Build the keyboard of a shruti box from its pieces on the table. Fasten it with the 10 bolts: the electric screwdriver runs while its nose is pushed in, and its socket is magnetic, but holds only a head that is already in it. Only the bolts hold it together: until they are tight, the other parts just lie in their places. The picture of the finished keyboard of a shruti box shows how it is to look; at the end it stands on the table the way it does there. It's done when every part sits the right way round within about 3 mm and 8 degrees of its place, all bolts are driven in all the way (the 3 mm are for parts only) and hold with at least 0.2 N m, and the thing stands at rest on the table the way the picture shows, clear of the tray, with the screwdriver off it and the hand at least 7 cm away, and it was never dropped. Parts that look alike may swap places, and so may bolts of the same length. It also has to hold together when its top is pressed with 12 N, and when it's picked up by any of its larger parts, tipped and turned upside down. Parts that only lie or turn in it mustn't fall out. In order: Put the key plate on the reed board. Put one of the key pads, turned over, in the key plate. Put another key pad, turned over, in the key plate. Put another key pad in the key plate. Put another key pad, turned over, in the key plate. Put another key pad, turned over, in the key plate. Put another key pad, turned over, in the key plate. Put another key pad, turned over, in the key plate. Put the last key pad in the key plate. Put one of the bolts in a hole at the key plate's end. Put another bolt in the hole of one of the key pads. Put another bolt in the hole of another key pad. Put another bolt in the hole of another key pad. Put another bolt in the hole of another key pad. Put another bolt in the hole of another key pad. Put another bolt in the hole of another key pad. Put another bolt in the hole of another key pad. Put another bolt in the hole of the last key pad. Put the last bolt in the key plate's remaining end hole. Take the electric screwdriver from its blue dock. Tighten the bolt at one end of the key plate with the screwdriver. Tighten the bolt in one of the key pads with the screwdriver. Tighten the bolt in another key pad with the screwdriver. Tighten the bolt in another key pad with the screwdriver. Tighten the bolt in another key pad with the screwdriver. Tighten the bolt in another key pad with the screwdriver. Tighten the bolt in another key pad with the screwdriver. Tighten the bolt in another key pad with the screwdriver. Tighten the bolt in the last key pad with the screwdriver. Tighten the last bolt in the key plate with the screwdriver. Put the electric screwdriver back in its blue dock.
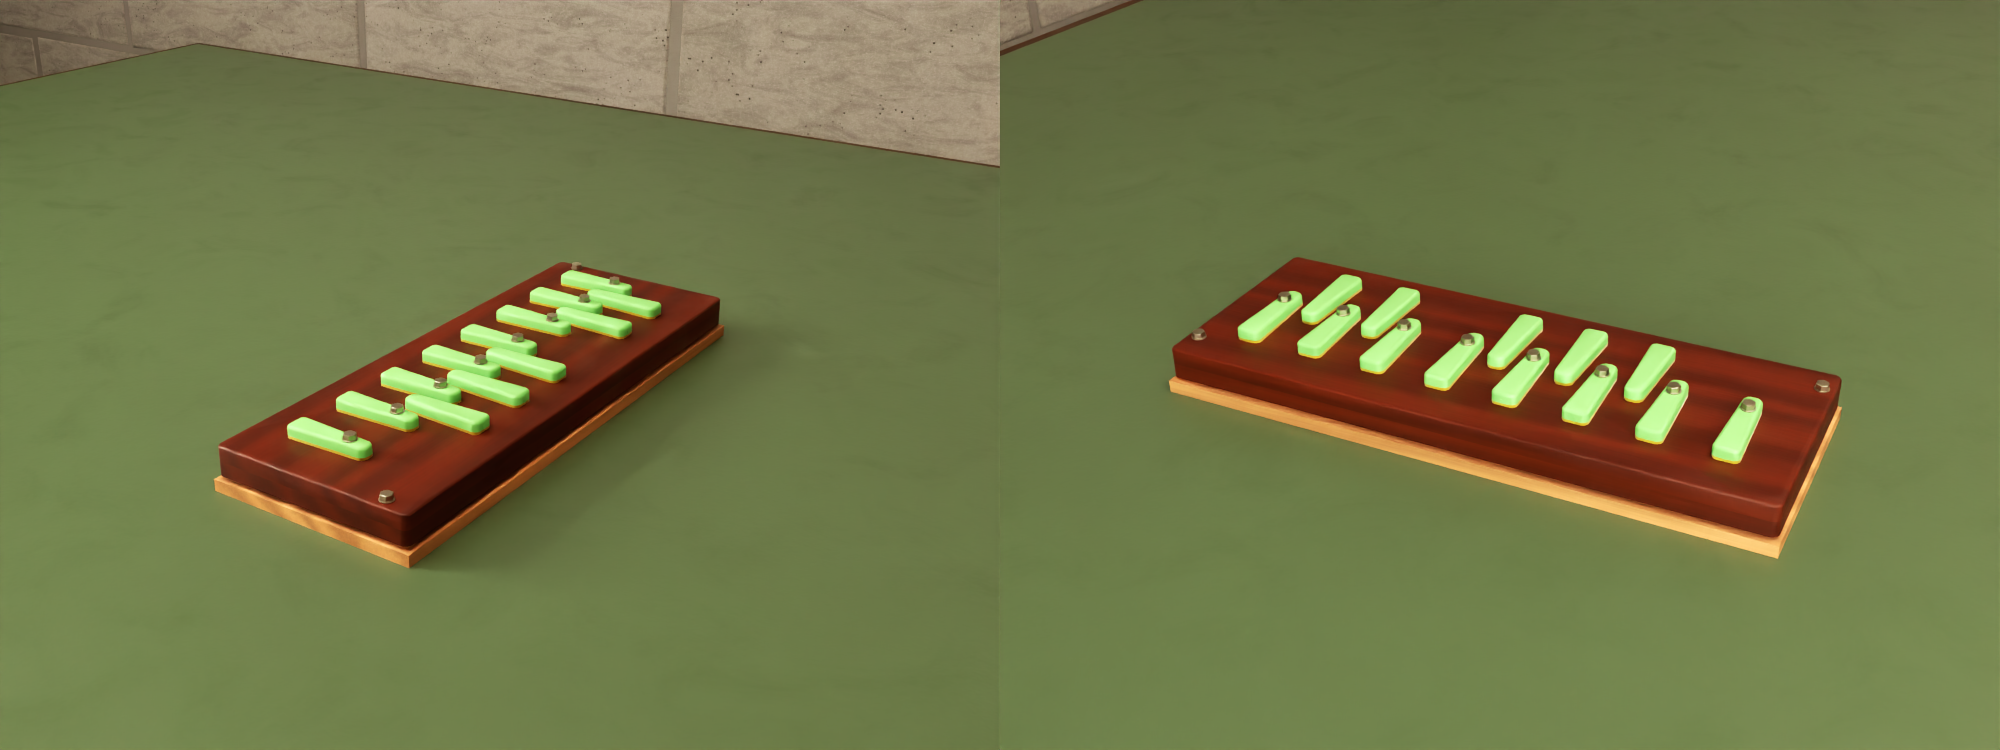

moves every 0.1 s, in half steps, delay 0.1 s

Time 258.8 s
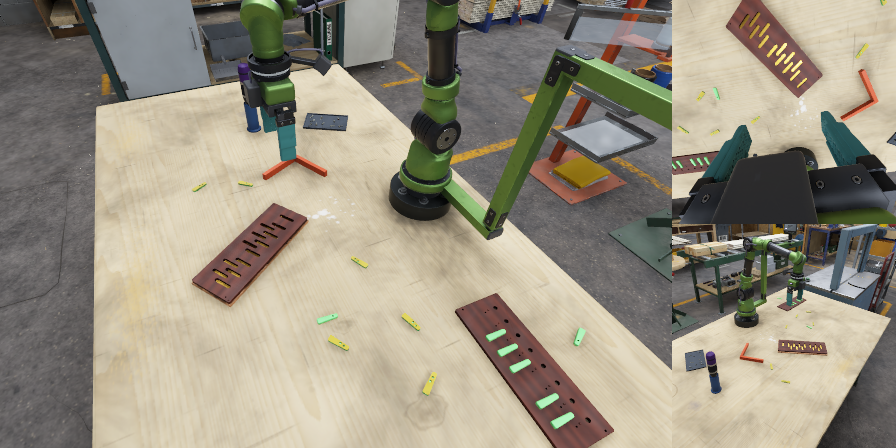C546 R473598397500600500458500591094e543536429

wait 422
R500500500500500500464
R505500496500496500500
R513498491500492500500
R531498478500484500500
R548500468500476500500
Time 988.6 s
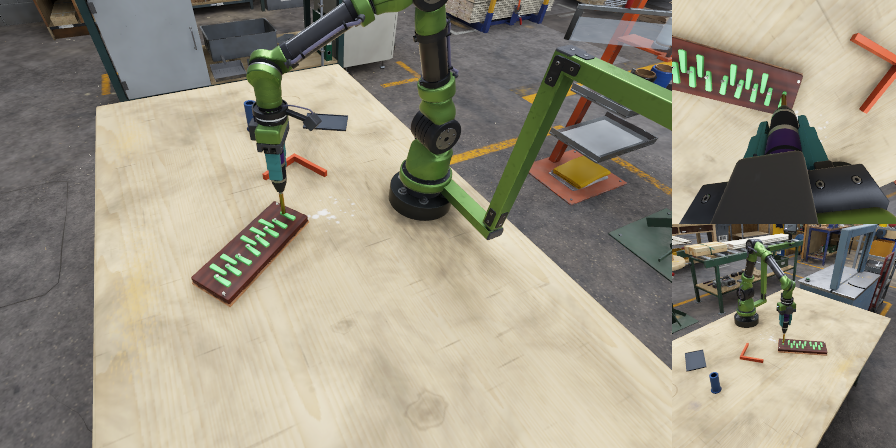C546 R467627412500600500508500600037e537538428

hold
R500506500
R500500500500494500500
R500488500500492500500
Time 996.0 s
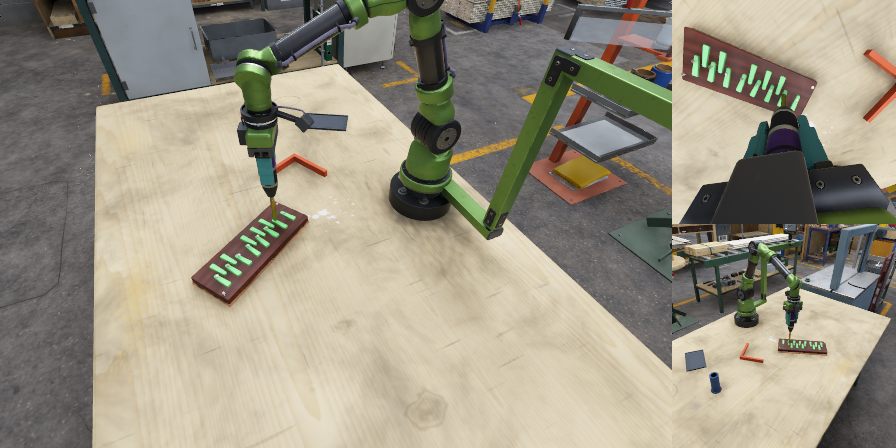C546 R463624405499600500498500600037e534539425

hold
R500498503
hold
R500500503
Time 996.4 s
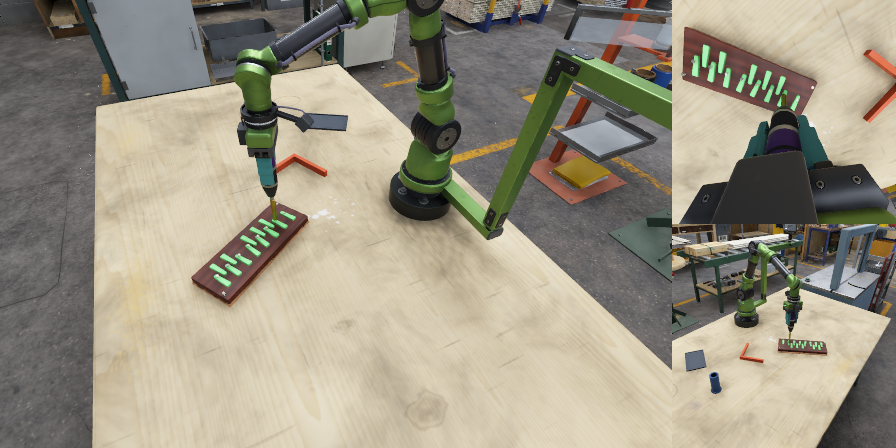C546 R463624405499600500498500600037e534539425

hold
R500500500
R500500500
hold
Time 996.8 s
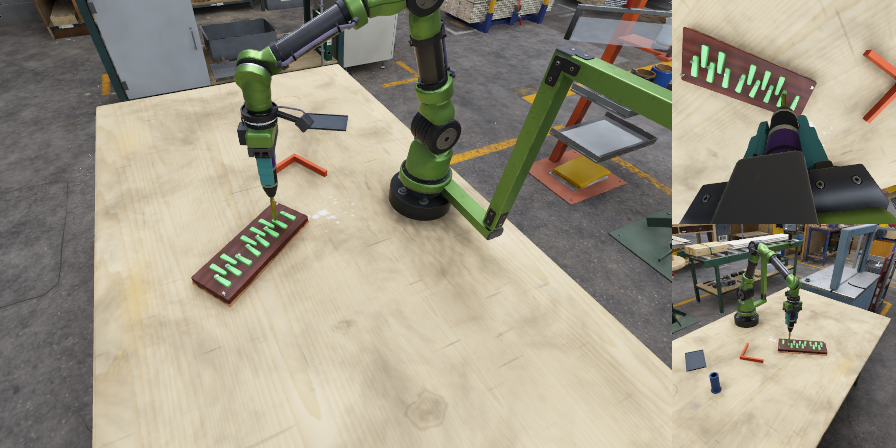C546 R463625405499600500498500600037e534539425

hold
hold
hold
hold
hold
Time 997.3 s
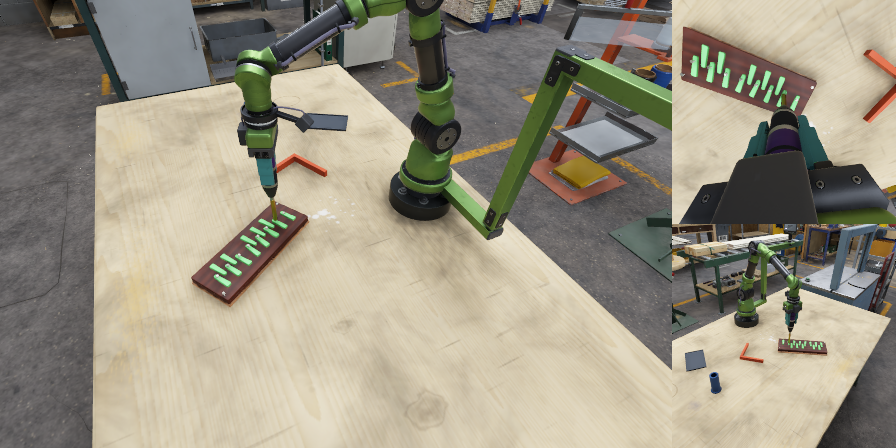C546 R463625405499600500498500600037e533539425

hold
hold
hold
R500502500
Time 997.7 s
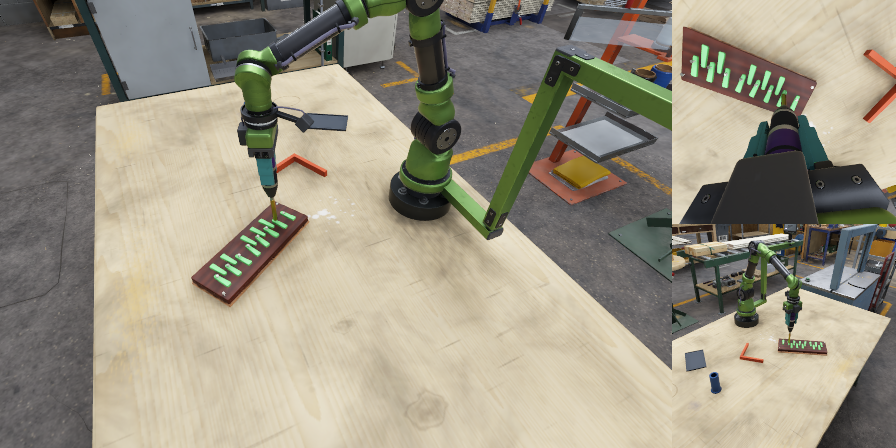C546 R463625405499600500498500600037e533539425

R500504500
hold
R500506500
hold
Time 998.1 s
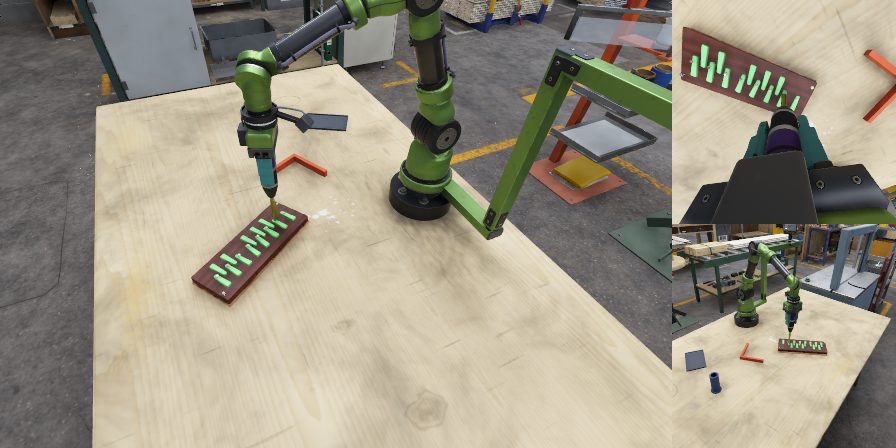C546 R463625405499600500498500600037e533539425

hold
hold
R500506500
hold
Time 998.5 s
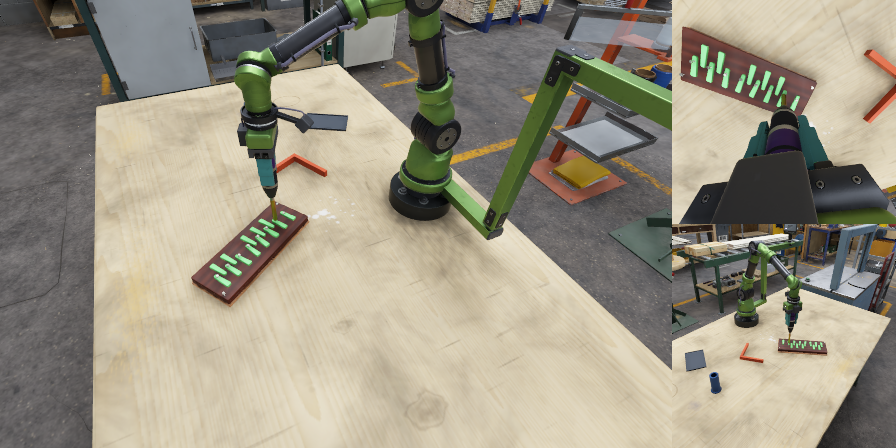C546 R463625405499600500498500600037e533539425

hold
hold
hold
hold
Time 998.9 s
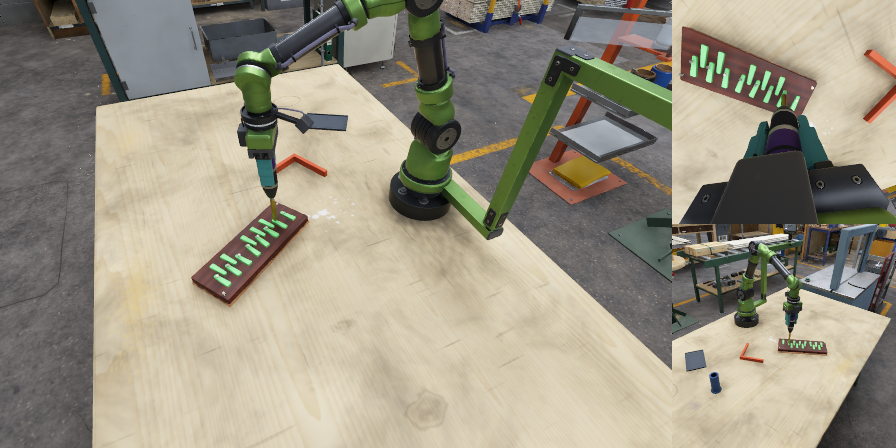C546 R463625405499600500498500600037e533539425

hold
R500506500
hold
hold
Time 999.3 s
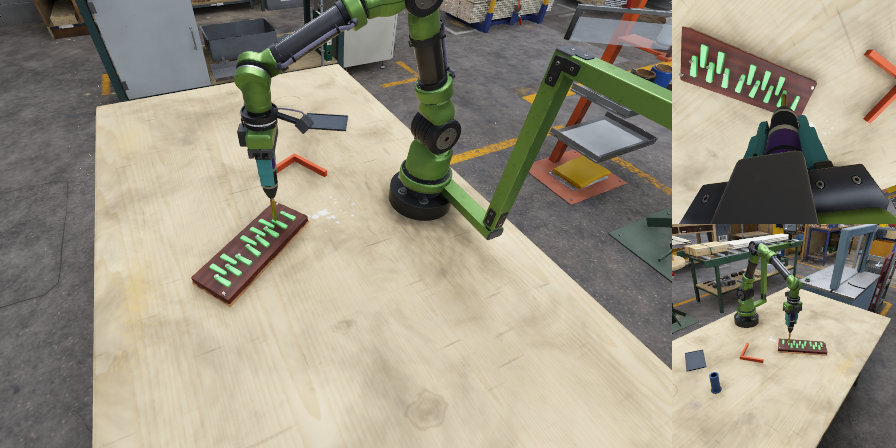C546 R463625405499600500498500600037e533539425

hold
hold
R500506500
hold
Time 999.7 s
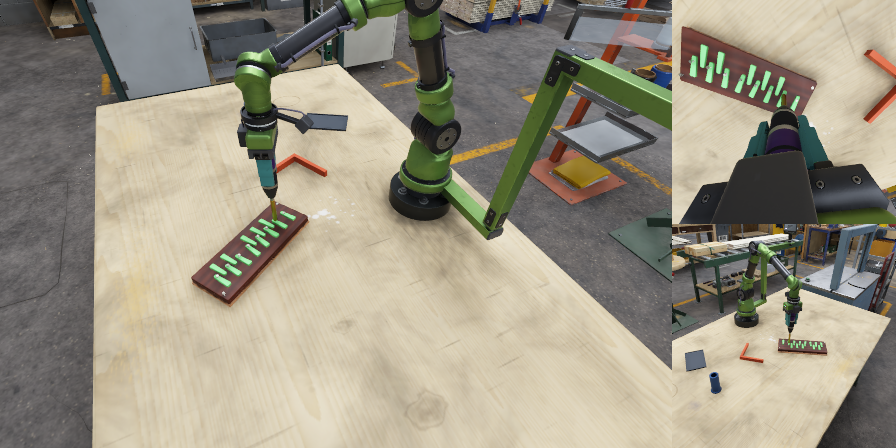C546 R463625405499600500498500600037e533539425

hold
hold
R501506502
hold
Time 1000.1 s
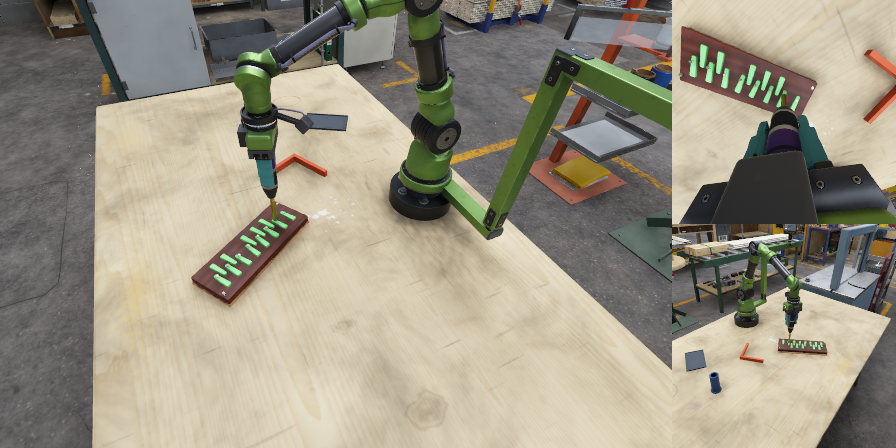C546 R463626405499600500498500600037e533539425

R500506500
R500506500
hold
hold
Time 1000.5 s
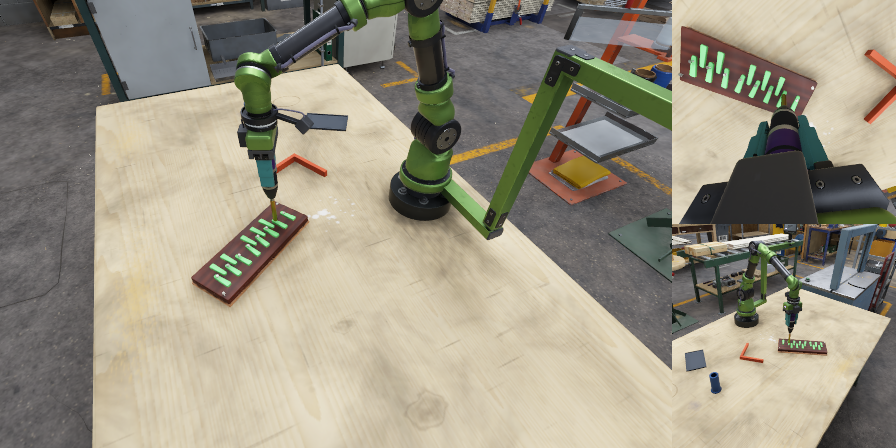C546 R463626405499600500498500600037e533539425

hold
hold
R500506500
hold
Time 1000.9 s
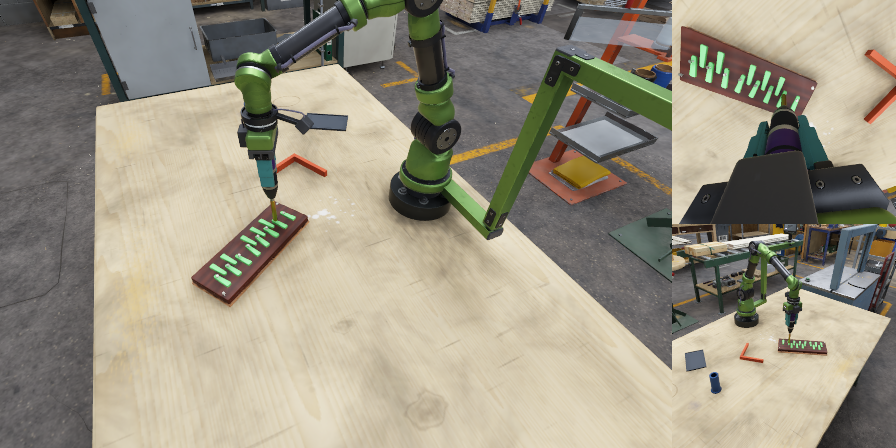C546 R463626405499600500498500600037e533539425

hold
R500506500
hold
hold
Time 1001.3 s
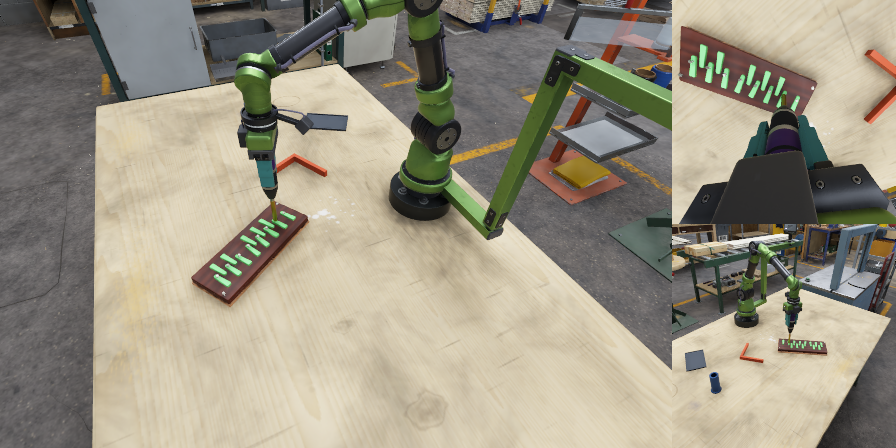C546 R463626405499600500498500600037e533539425

hold
R501508502
hold
R500506500
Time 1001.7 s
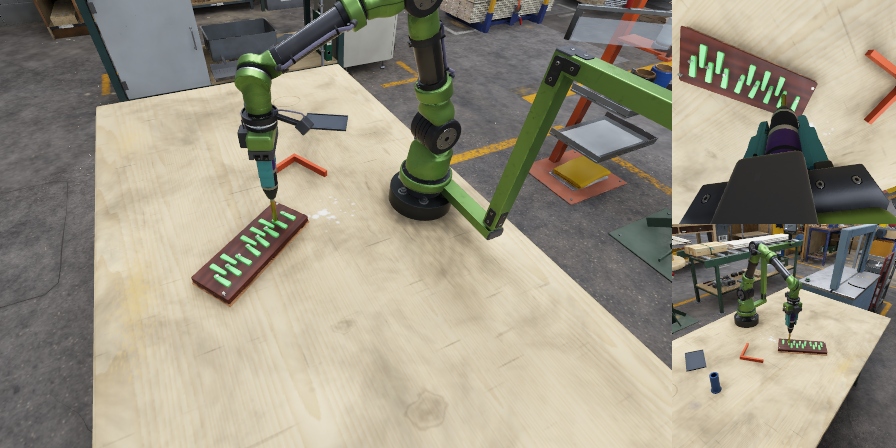C546 R463626405499600500498500600037e533539425

R500504500
R500506500
hold
hold
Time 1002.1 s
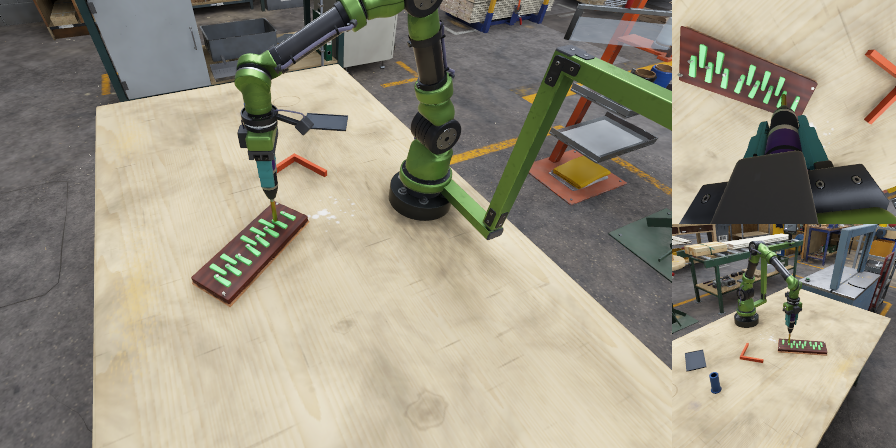C546 R463626405499600500498500600037e533539425

hold
R500508500
hold
hold
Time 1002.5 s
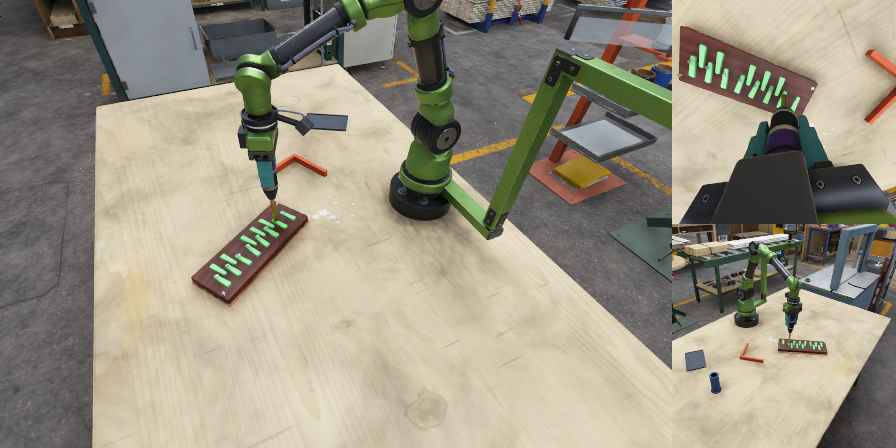C546 R463626405499600500498500600037e533539425

hold
R501508502
hold
hold
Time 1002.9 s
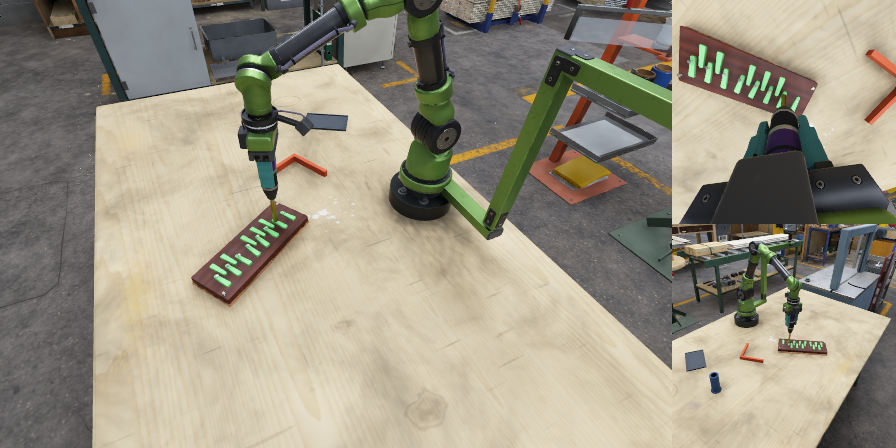C546 R463627405499600500498500600037e533539425

R500508500
hold
hold
hold
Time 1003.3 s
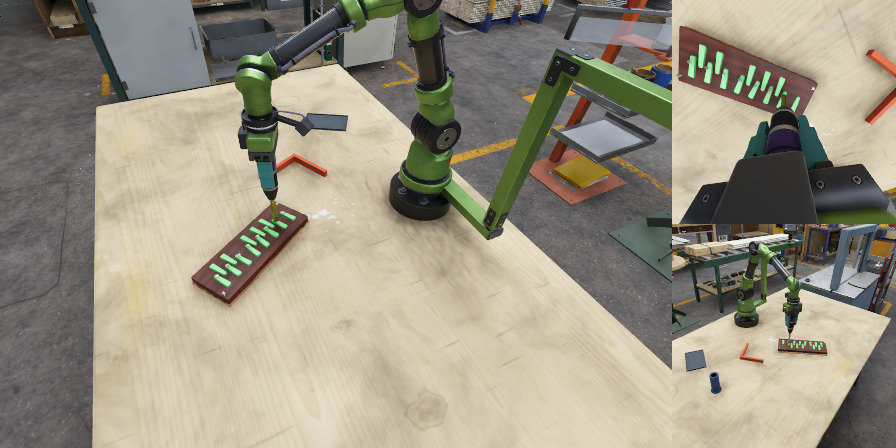C546 R463627405499600500498500600037e533539425

hold
hold
hold
hold
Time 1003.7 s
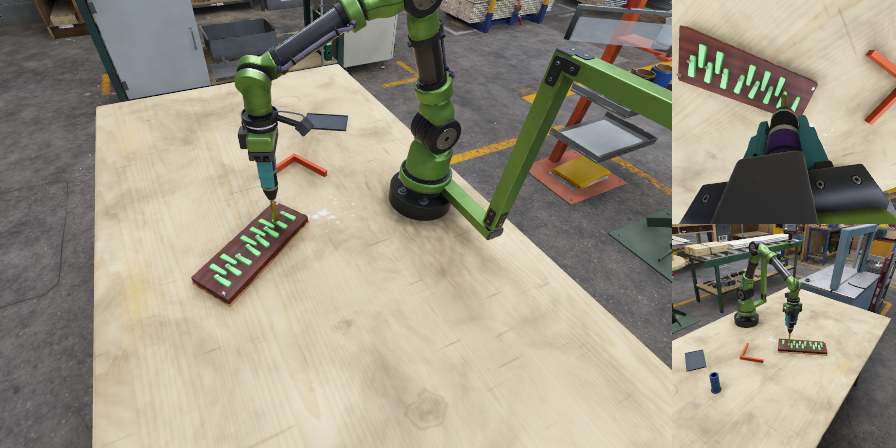C546 R463627405499600500497500600037e533539425

hold
hold
R500508500
hold
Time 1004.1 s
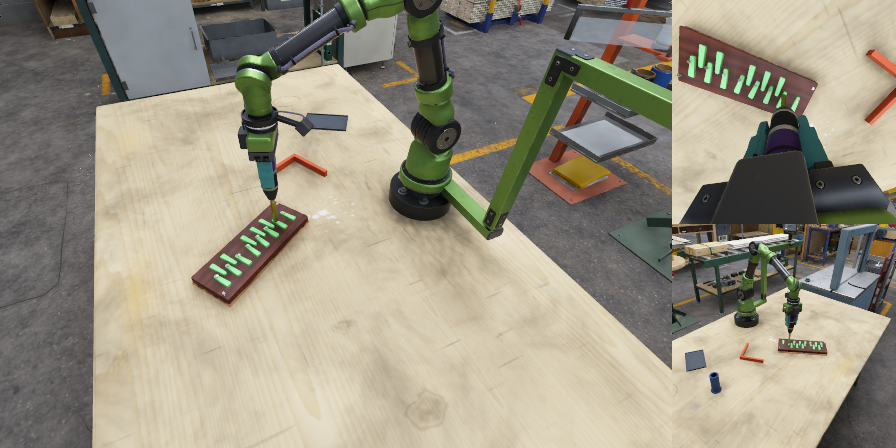C546 R463627405499600500498500600037e533539425

hold
hold
hold
hold
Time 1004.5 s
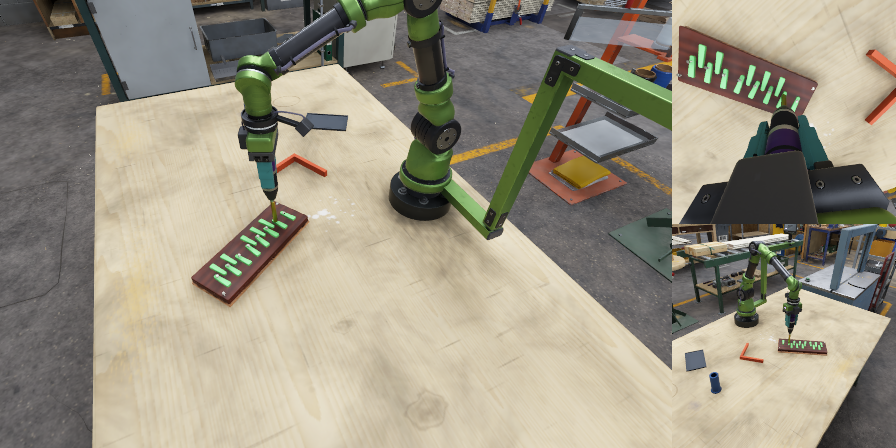C546 R463627405499600500498500600037e533539425

hold
hold
R500506500500498500500
R500498500500494500500
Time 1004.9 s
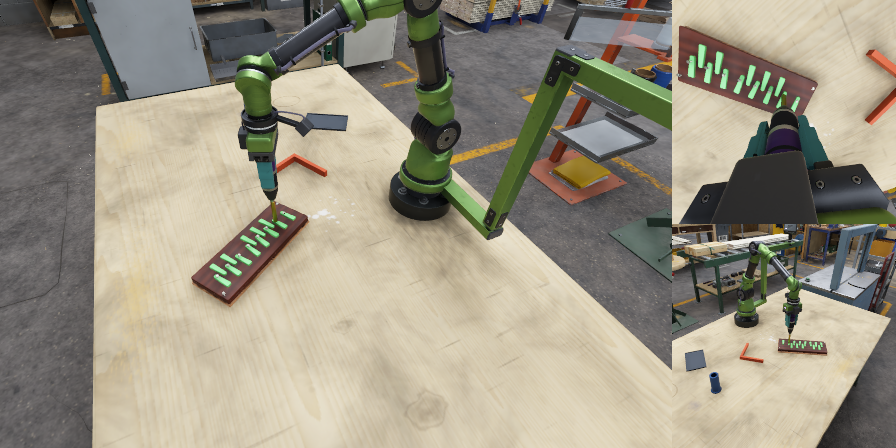C546 R463627405499600500497500600037e532539425

R502486499501492502500
R503464500501494502500
R499448498500500500500
R491462494500514500500
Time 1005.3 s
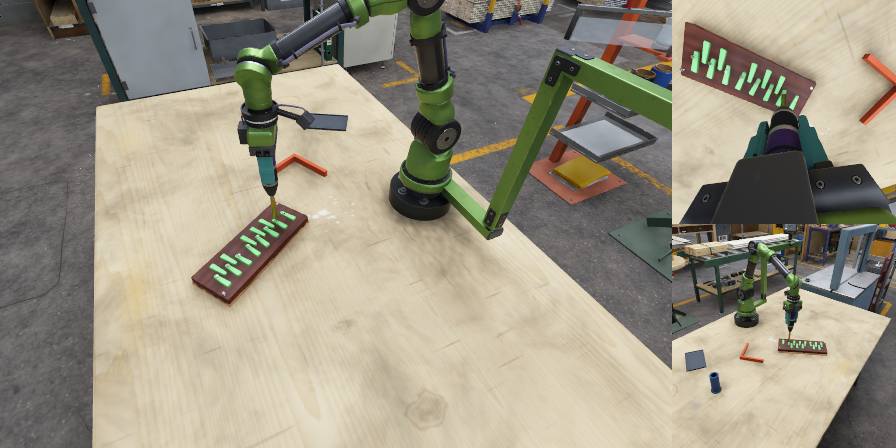C546 R463620405499600500494500600037e535538426

R486486491500526500500
R482496488500530500500
R483496490498526501500
R491498494500516500500
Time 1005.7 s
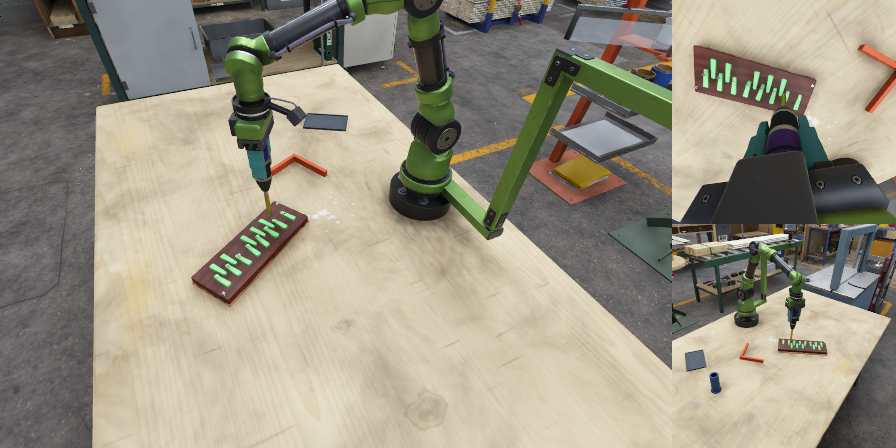C546 R460619403499600501511499599037e533539424

hold
R500498500500500500500
hold
hold
hold
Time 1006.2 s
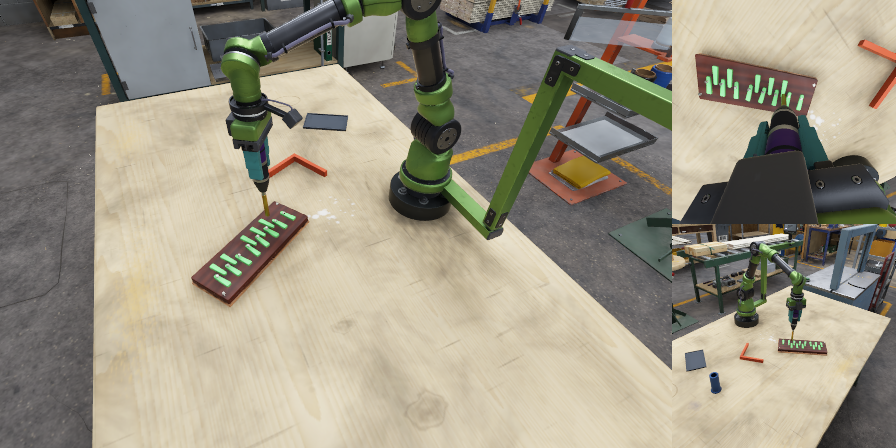C546 R460619403499600501515500599037e532540424

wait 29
R500498497
R500502493
R499506486
R498512480
R496516478
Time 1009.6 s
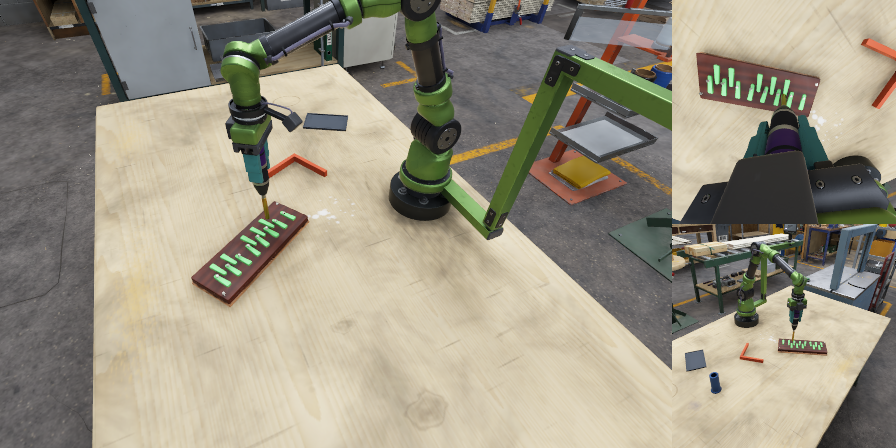C546 R459620401499600501515500599037e531540423

R497514482
R499508488
hold
hold
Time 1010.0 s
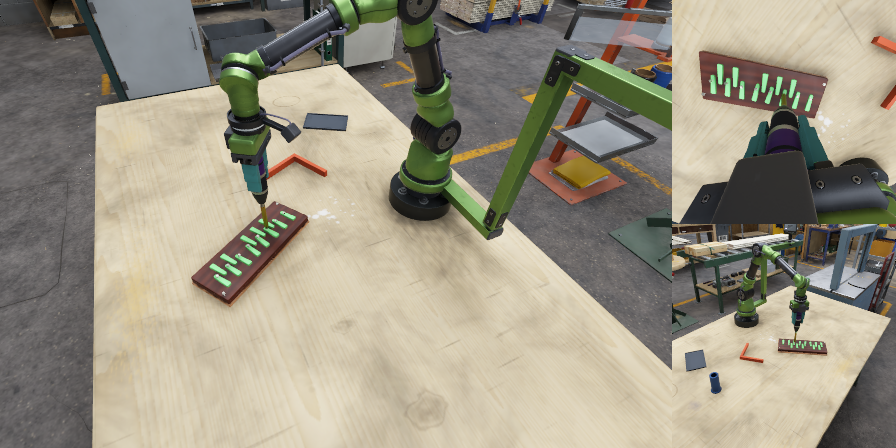C546 R459623397499600501515500599037e529541421

R500498500
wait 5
R498500501
R498502501
R500504500
R502504499
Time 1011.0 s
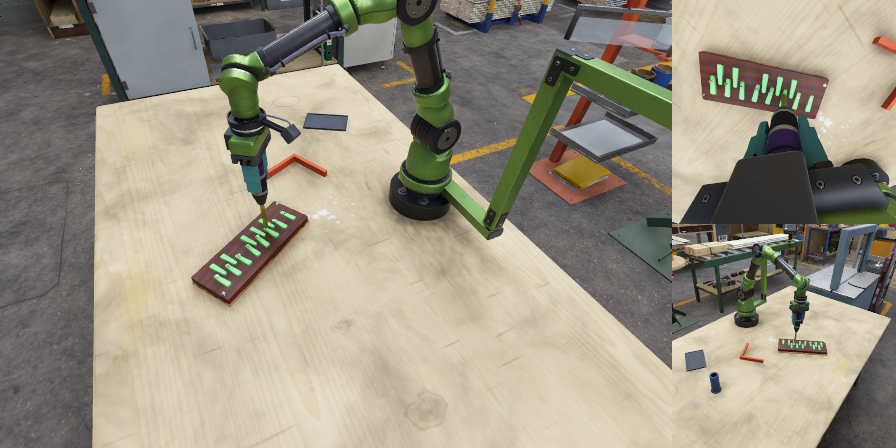C546 R459624398499600501515500599037e529541421

hold
R500500500
hold
hold
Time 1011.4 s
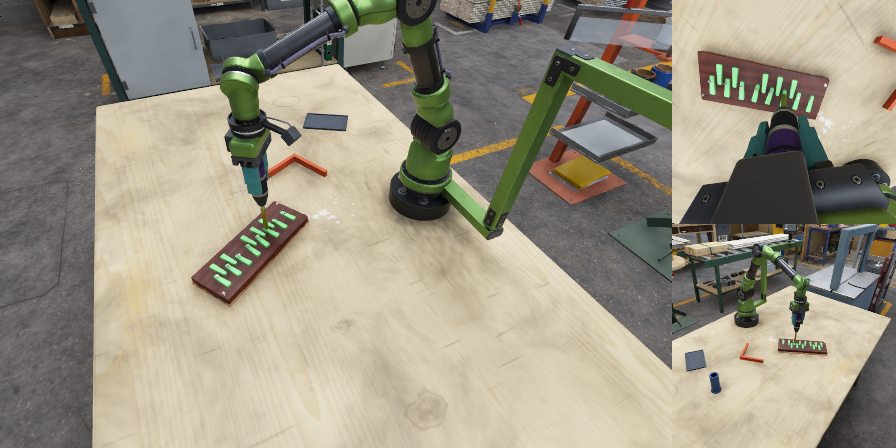C546 R459624397499600501515500599037e529541421

hold
hold
hold
R501498502
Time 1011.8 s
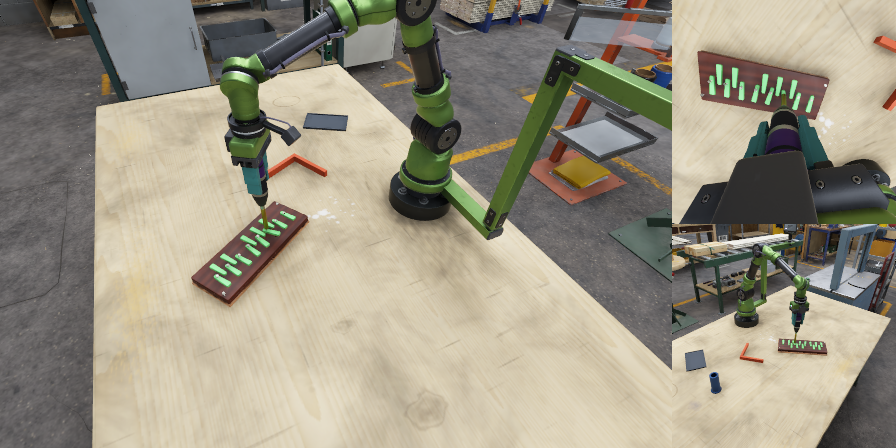C546 R459624398499600501515500599037e529541421

hold
R500498503
hold
R500500500
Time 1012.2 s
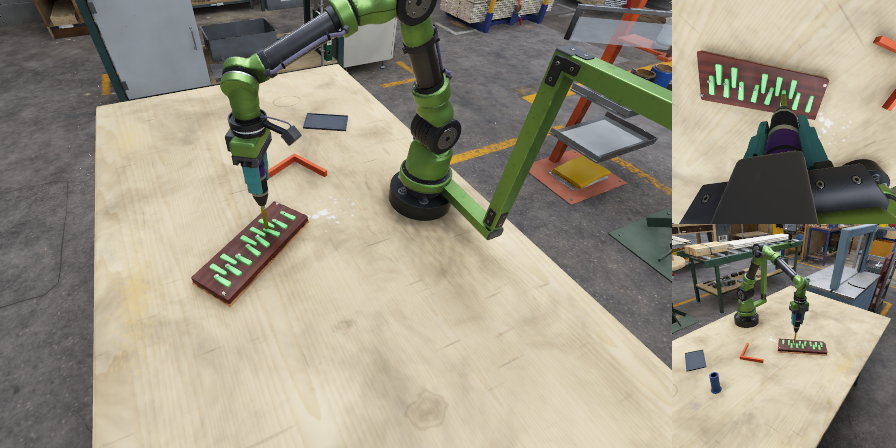C546 R459625398499600500515500599037e529541421

R500500500
R500500500
hold
hold
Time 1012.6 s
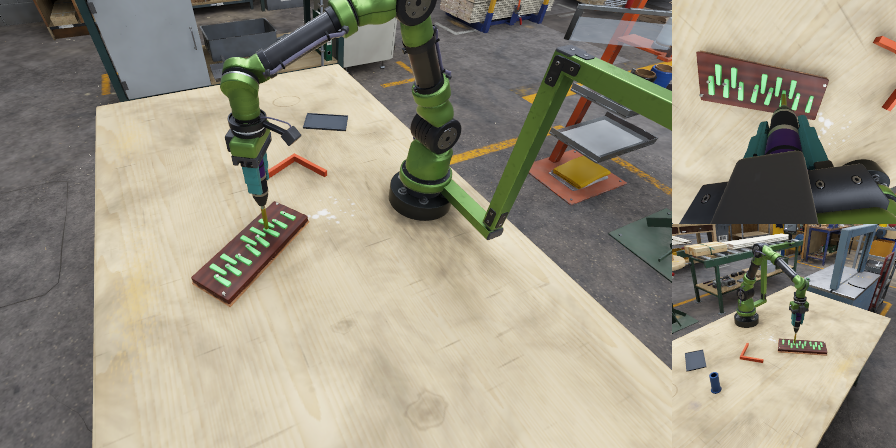C546 R459625398499600501515500599037e529541421

hold
hold
hold
hold
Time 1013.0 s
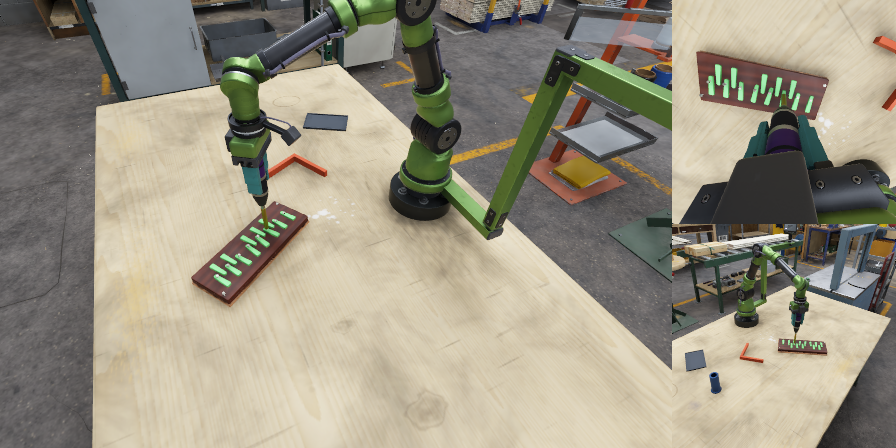C546 R459625398499600501515500599037e529541421

hold
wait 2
R500502500
R500506500
R500508500
